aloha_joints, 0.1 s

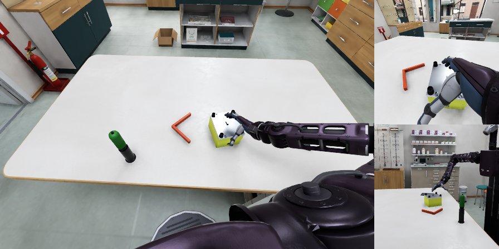R joints 31 89 -76 118 -27 -12 157, 401 -286 898, 23 63 -74, 94 -34 0, 81, tips 13 -31 89, 18 110 90, 3 111 91, -11 111 88, -26 105 71. Torso joints 705. Base. Head -18 54. Camera 120 -26 1416, 56 -18 -81, -31 -95 0
[0.549, 1.557, -1.322, 2.055, -0.466, -0.217, 2.745, 1.00, 0.013, -0.031, 0.089, 0.018, 0.110, 0.090, 0.003, 0.111, 0.091, -0.011, 0.111, 0.088, -0.026, 0.105, 0.071, 0.705, 0.000, 0.000, 0.000, -0.316, 0.941]

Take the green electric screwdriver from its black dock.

[0.549, 1.545, -1.325, 2.083, -0.456, -0.268, 2.680, 1.00, 0.013, -0.030, 0.090, 0.018, 0.109, 0.090, 0.003, 0.110, 0.092, -0.011, 0.109, 0.090, -0.025, 0.104, 0.071, 0.705, 0.000, 0.000, 0.000, -0.315, 0.941]
